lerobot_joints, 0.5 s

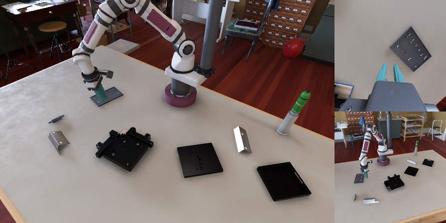R joints 34 41 99 -25 57 18, 300 -244 63, -19 -3 -98, -85 -49 18, 18. Camera 693 424 652, -59 -43 -68, -60 80 1
{"j1.pos": 34.3, "j2.pos": 40.9, "j3.pos": 99.2, "j4.pos": -25.4, "j5.pos": 57.2, "j6.pos": 18.4, "grip.pos": 23}

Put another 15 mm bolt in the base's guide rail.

{"j1.pos": 45.7, "j2.pos": 39.7, "j3.pos": 104.8, "j4.pos": -11.5, "j5.pos": 41.9, "j6.pos": 35.9, "grip.pos": 23}
